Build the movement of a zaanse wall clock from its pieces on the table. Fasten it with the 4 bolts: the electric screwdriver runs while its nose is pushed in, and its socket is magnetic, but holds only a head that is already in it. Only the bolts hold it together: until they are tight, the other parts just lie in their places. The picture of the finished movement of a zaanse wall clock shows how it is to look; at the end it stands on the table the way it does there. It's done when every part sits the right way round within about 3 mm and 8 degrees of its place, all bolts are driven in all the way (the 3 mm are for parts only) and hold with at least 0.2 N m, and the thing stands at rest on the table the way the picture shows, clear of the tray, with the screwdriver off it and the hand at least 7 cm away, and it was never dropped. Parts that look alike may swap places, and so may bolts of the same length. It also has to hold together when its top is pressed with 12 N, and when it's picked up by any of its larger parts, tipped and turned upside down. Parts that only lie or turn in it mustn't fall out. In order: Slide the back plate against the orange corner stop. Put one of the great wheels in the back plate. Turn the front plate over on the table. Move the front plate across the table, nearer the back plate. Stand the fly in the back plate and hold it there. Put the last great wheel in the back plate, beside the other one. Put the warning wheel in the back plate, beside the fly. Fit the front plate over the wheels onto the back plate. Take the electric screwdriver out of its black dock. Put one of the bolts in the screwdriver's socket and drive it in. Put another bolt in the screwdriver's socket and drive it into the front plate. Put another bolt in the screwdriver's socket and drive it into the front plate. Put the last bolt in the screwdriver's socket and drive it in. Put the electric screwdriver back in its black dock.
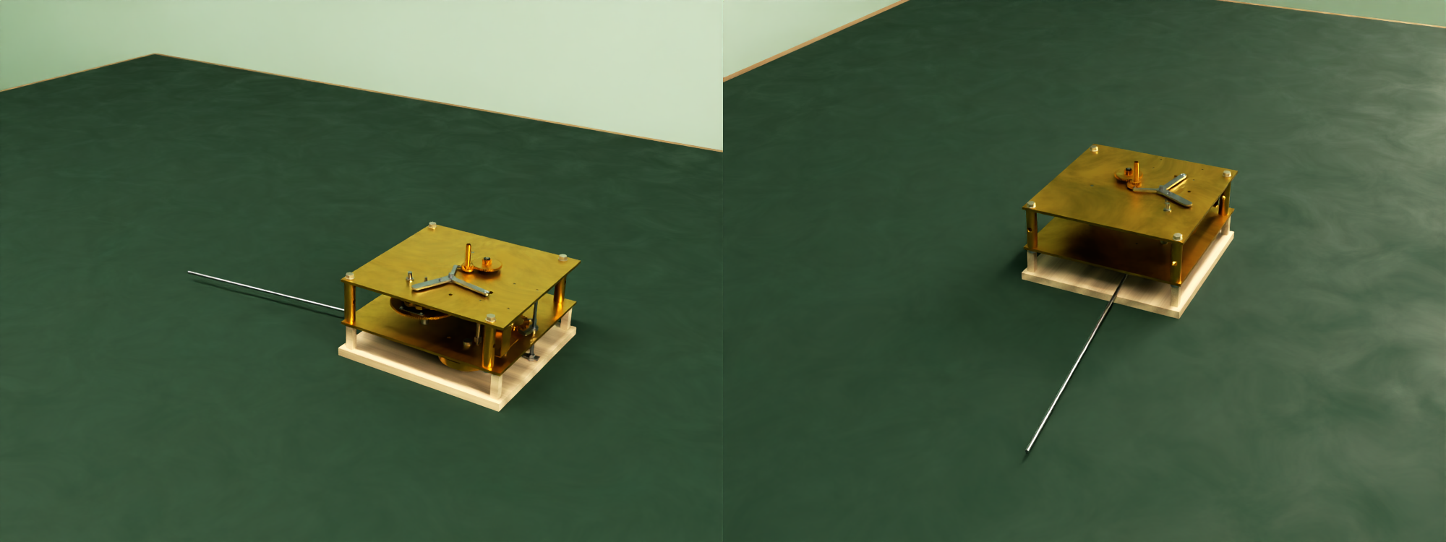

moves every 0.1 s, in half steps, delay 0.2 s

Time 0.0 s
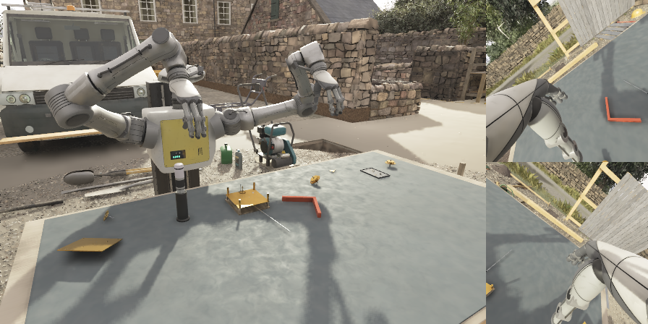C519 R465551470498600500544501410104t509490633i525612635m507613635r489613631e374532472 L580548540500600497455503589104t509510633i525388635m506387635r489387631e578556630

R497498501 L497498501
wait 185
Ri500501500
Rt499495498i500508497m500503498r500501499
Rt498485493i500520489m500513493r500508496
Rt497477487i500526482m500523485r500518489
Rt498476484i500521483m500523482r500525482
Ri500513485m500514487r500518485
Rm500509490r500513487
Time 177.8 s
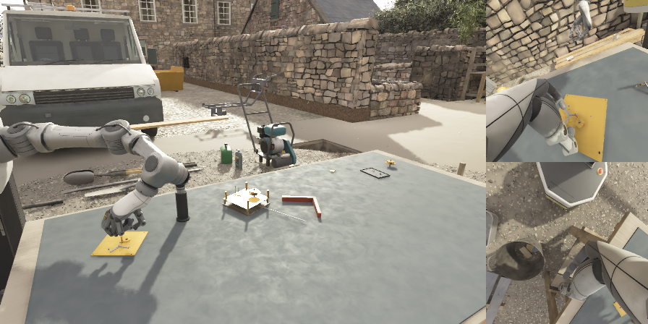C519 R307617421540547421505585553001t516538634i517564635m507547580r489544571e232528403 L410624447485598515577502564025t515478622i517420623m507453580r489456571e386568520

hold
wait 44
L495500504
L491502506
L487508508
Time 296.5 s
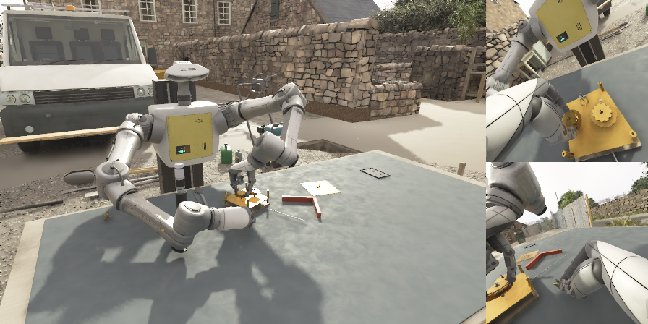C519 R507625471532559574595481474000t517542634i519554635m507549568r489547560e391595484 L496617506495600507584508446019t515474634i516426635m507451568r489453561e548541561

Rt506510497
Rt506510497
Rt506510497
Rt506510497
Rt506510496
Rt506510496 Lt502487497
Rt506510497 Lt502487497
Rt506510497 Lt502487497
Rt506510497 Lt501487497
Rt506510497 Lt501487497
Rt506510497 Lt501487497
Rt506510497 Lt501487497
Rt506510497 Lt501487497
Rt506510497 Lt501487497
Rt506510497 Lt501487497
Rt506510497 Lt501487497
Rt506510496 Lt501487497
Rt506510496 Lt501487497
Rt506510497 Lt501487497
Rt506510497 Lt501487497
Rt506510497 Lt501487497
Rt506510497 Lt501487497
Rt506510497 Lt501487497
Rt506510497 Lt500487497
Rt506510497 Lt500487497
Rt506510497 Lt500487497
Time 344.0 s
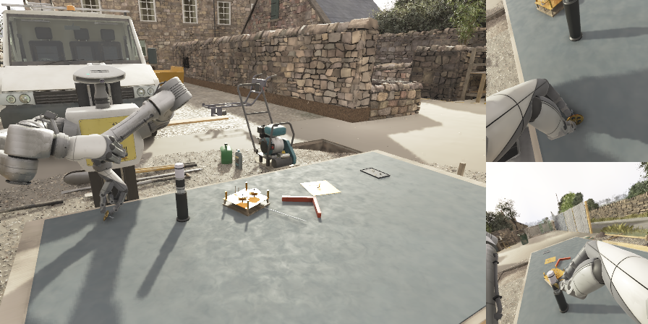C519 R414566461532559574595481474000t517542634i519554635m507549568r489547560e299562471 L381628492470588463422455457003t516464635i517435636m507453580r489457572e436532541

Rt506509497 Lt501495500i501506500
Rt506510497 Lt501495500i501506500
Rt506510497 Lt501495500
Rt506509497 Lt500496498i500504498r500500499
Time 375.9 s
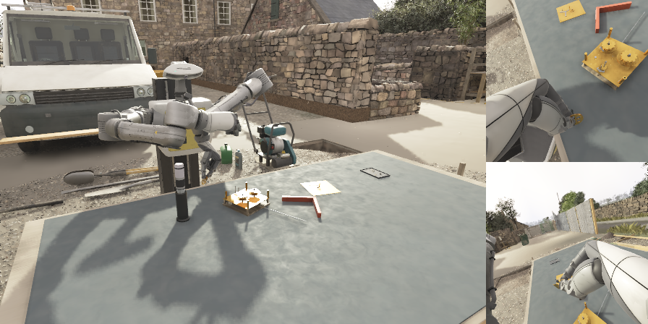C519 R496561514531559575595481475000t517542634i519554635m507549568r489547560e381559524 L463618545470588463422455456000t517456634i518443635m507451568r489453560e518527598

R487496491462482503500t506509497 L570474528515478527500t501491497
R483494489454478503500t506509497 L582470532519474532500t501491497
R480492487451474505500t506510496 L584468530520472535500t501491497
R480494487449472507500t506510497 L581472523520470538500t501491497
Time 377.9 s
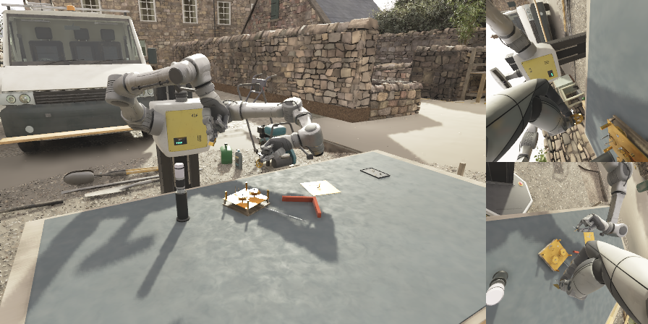C519 R477566498501584446559543568000t517542633i519554635m507549568r489547560e388528535 L520600550423539449554498416000t517456634i518443635m507451568r489453560e564565636

R489506502464464517500t506510497 L516496498507488514500t501491497
R489508502466464518500t506509497 L506498499503494507500t501491497
R490508500465462520500t506509497 Lt501491497
R493510503465462523500t506509497e499480509 Lt501491497
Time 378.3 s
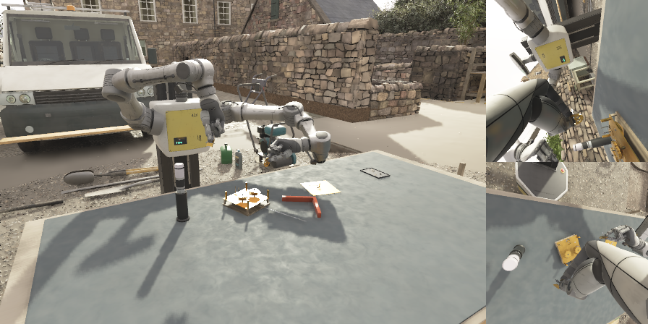C519 R474568497510566426533568565000t517542633i519554635m507549568r489547560e385523537 L527599549425530441565516426000t517456634i518443635m507451568r489453560e566571640

R494508506467462524500t506509497 Lt501491497
R494508506467464524500t506509497 Lt501491497
R494508506466464525500t506509497 Lt501491497
R496508507468464526500t506509497 Lt501491497
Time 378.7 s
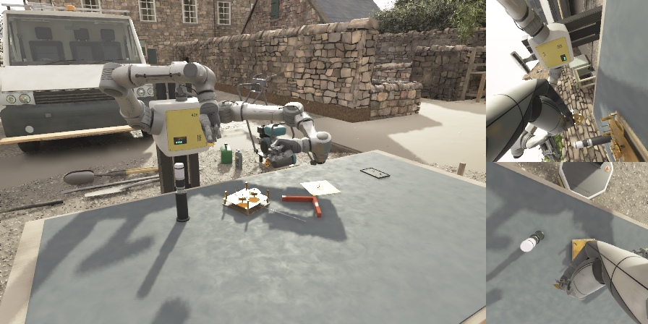C519 R473569496524548415503587550000t517542633i519554635m507549568r489547560e383519539 L527599548425530441565517426000t517456634i518443635m507451568r489453560e566571640

R499508509469464528500t506509497 L496496502t501491497
R502508508468466529500t506509497 Lt501491497
R502508508468466529500t506509497 Lt501491497
R502510511467466531500t506509497 L497498501t501491497
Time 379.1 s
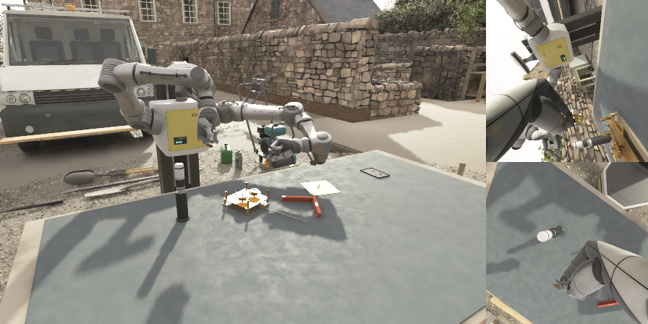C519 R473571496539533414475594524000t517542633i519554635m507549568r489547560e382516541 L527599549425530441565517426000t517456634i518443635m507451568r489453560e566571640

R504508512469468532500t506509497 Lt501491497
R505508513469470532500t506509497 Lt501491497
R507508514469470532500t506509497e525484517 Lt501491497
R507508514468470534500t506509497 Lt501491497
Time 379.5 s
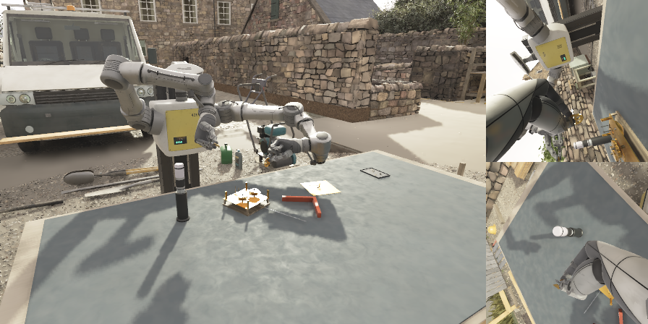C519 R474572497555523419452588493000t517542633i519554635m507549568r489547560e384513543 L527599549425530441565517426000t517456634i518443635m507451568r489453560e566571640

R509508516469470535500t506509497 Lt501491497
R510508517468472536500t506509497 Lt501491497
R512508515468474536500t506509497 Lt501491497
R512508518468474536500t506509497 Lt501491497
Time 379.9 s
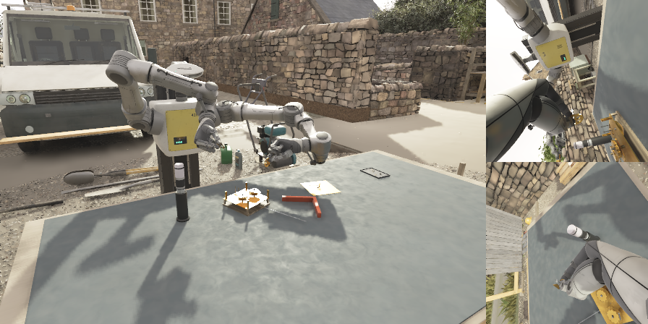C519 R477574499567520429438568461000t517542633i519554635m507549568r489547560e389509547 L527599549425530441565517426000t517456634i518443635m507451568r489453560e566571640

R512508518468474536500t506509497 Lt501491497
R512506518469476535500t506509497e539488524 Lt501491497
R510504517473480530500t506509497 Lt501491497
R508502513481486521500t506509497 Lt501491497
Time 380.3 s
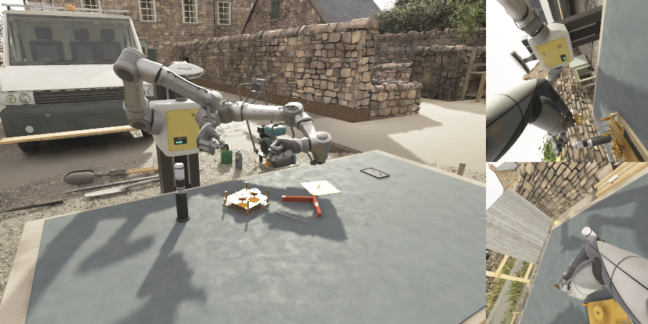C519 R480575502575524438434538435000t517542633i519554635m507549568r489547560e395507551 L527599548425530441565517426000t517456634i518443635m507451568r489453560e566571640

R504502508489492512500t506509497 Lt501491497
R498500503495496504500t506509497 Lt501491497
Rt506509497 Lt501491497
Rt506509497 Lt501491497
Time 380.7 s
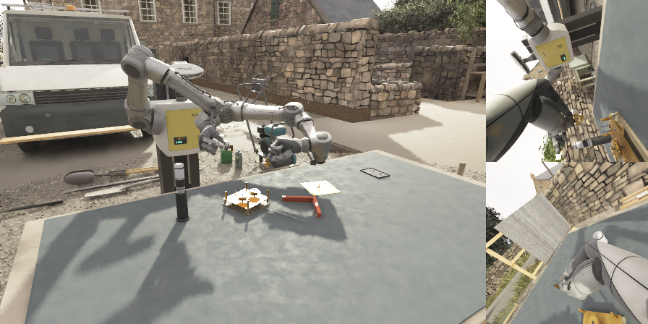C519 R483576505577528443438516424000t517542633i519554635m507549568r489547560e400505555 L527599549425530441565517426000t517456634i518443635m507451568r489453560e566571640

R499498502t506509497 Lt501491497
Rt506509497i501490496 Lt501491497
Rt506509497 Lt501491497
Rt506509497 Lt501491497
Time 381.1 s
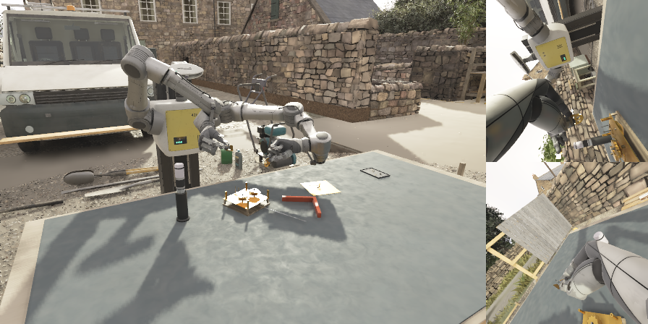C519 R483576505578527443438516423000t517542633i519554635m507549568r489547560e400505555 L527599548425530441565517426000t517456634i518443635m507451568r489453560e566571640

Rt505509497 Lt501491497
Rt505509497 Lt501491497
Rt505509497 Lt501491497
Rt505509497 Lt501491497
Rt505509497 Lt501491497
Rt505509497 Lt501491497
Rt505509497 Lt501491497
Rt505509497 Lt501491497
Rt505509497 Lt501491497
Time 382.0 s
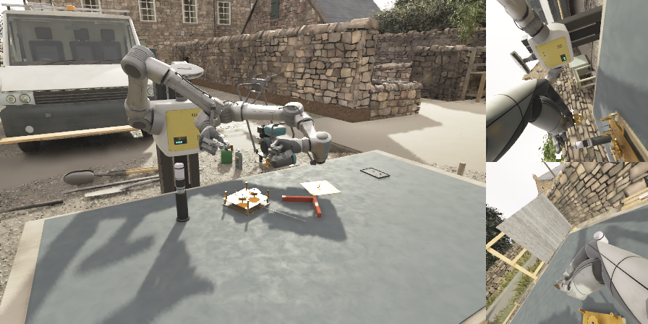C519 R483576505578527443438516423000t517542633i518554635m507549568r489547560e400505555 L527599548425530441565517426000t517456634i518443635m507451568r489453560e566571640

Rt505509497 Lt501491497
Rt505509497 Lt501491497
Rt505509497 Lt501491497
Rt505509497 Lt501491497
Rt505509497 Lt501491497
Rt505509497 Lt501491497
Rt505509497 Lt501491497
Rt505509497 Lt501491497
Rt505509497 Lt501491497
Rt505509497 Lt501491497
Rt505509497 Lt501491497
Rt505509497 Lt501491497
Rt505509497 Lt501491497
Rt505509497 Lt501491497
Rt505509497 Lt501491497
Rt505509497 Lt501491497
Rt505509497 Lt501491497
Rt505509497 Lt501491497
Rt505509497 Lt501491497
Rt505509497 Lt501491497
Rt505509497 Lt501491497
Rt505509497 Lt501491497
Rt505509497 Lt501491497
Rt505509497 Lt501491497
Rt505509497 Lt501491497
Rt505509497 Lt501491497
Rt505509497 Lt501491497
Rt505509497 Lt501491497
Rt505509497 Lt501491497
Rt505509497 Lt501491497
Rt505509497 Lt501491497
Rt505509497 Lt501491497
Rt505509497 Lt501491497
Rt505509497 Lt501491497
Rt505509497 Lt501491497
Rt505509497 Lt501491497
Rt505509497 Lt501491497
Rt505509497 Lt501491497
Rt505509497 Lt501491497
Rt505509497
Rt505509497
Rt505509497
Rt505509497
Rt505509497
Rt505509497
Rt505509497
Rt505509497
Rt505509497
Rt505509497
Rt505509497
Rt505509497
Rt505509497
Rt505509497
Rt505509497
Rt505509497
Rt505509497
Rt505509497
Rt505509497
Rt505509497
R496500502t505509497
R497506508t505509497
R497518519499502502500t505509497
R499536540501504503500t505509497
R500550558502504501500t505509497
R501564566502504501500t505509497
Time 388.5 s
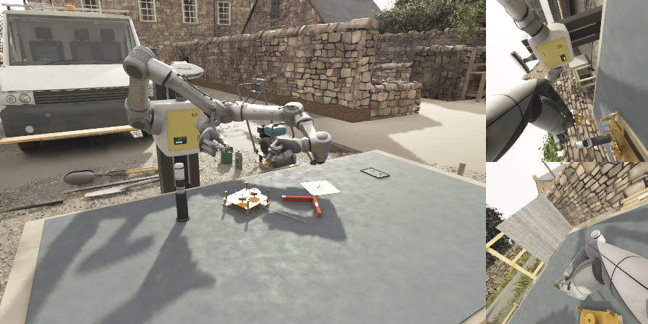C519 R483579508577528442437515424000t517542633i518554635m507549568r489547560e402505555 L527599548425530441565517426000t517456634i518443635m507451568r489453560e566571640

R502570569502506501500t505509497e577540511
R501576566502506501500t505509497
R502578564502504501500t505509497
R502582562502504501500t505509497
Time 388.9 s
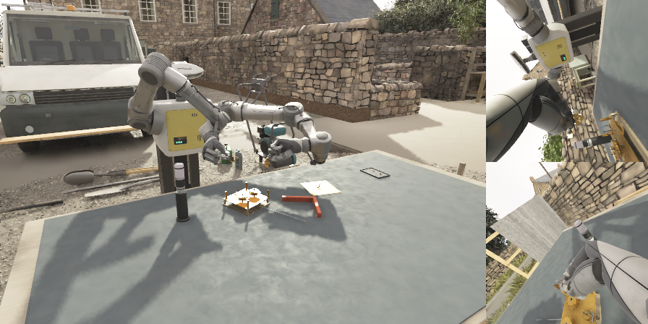C519 R483593522574529440434515426000t517542633i518554635m507549568r489547560e415511556 L527599548425530441565517426000t517456634i518443635m507451568r489453560e566571640

R501580556502504501500t505509497
R506572545502504501500t505509497
R510560531502504501500t505509497
R517544507t505509497
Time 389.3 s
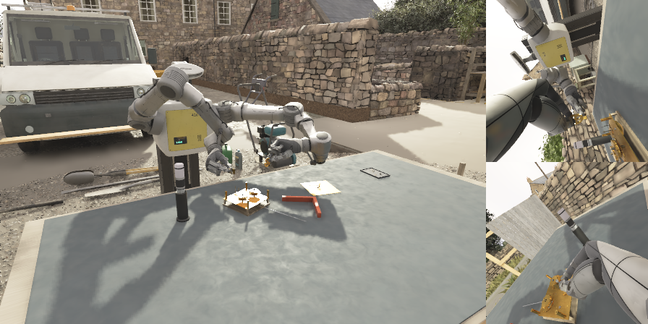C519 R484610534572531438432516428000t517542633i518554635m507549568r489547560e430524558 L527599548425530441565517426000t517456634i518443635m507451568r489453560e566571640

R523530484t505509497e519530501
R526518469t505509497
R527510467t505509497
R520504475t505509497
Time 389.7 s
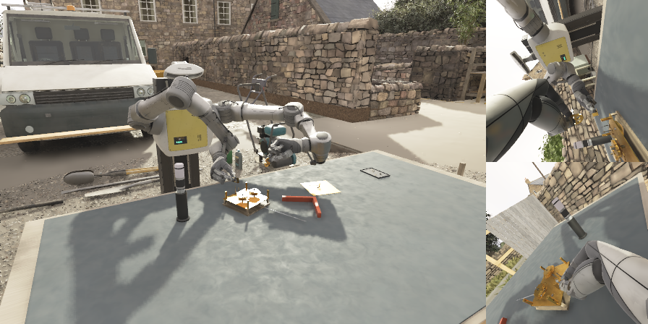C519 R489619534571532437431515430000t517542633i518554635m507549568r489547560e438533559 L527599548425530441565517426000t517456634i518443635m507451568r489453560e566571640

R511500483t505509497
Rt505509497
R498498499t505509497
Rt505509497
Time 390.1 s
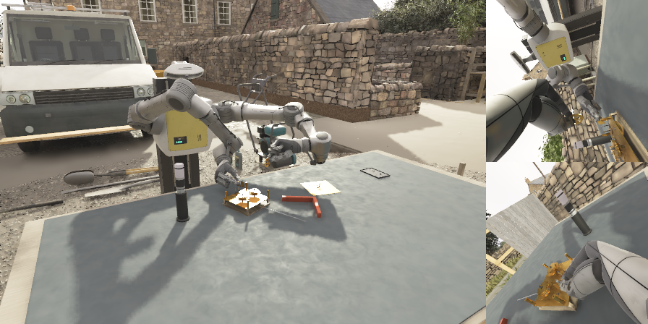C519 R493620529571532437431516430000t517542633i518554635m507549568r489547560e438536558 L527599548425530441565517426000t517456634i518443635m507451568r489453560e566571640

Rt505509497
Rt505509497
Rt505509497
Rt505509497 L494498498
Rt505509497 L486496493
Rt505509497 L474494485
Rt505509497 L457490474
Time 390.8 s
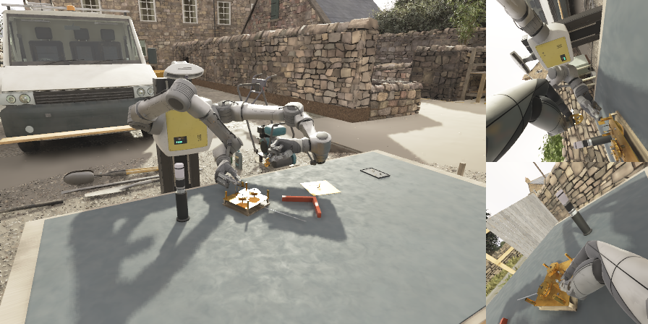C519 R493620529571532437431516429000t517542633i518554635m507549568r489547560e438536558 L527599548425530441565517426000t517456634i518443635m507451568r489453560e566571640

Rt505509497 L444490465
Rt505509497 L431492456
Rt505509497 L426494452e478502451
Rt505509497 L424498451
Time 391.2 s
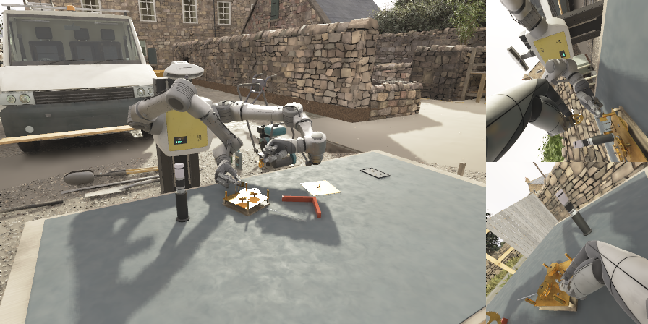C519 R493620529571532437431516430000t517542633i518554635m507549568r489547560e438536558 L519598543425530441565517426000t517456634i518443635m507451568r489453560e564571635

Rt505509497 L424506451
Rt505509497 L425514450500498500500
Rt505509497 L427516451
Rt505509497 L426522452e464520447
